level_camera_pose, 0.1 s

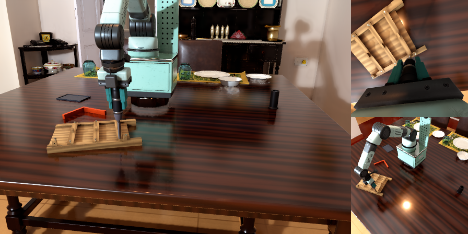R -187 281 930, 3 98 17, 99 -1 -12, 32. Camera 429, 0 33 94, 100 -1 0
R453570483503598517599499488032

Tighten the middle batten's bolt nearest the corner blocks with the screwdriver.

R454571483504598518599498488000
